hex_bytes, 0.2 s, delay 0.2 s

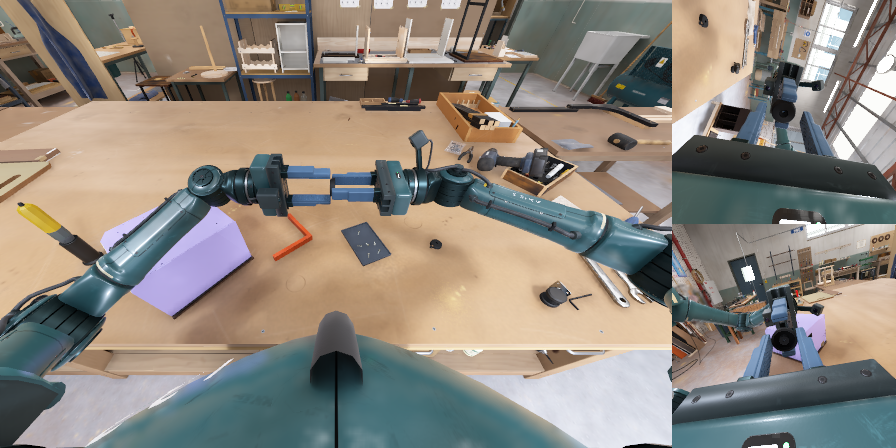R 4 251 339, -100 0 0, 0 0 100, 34. L -22 253 340, 100 1 0, 1 -100 0, 48. Base. Head 0 46. Camera 544, 0 72 69, 100 0 0

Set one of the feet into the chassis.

800800800800800800BA88008008098008008008FE800800800800800
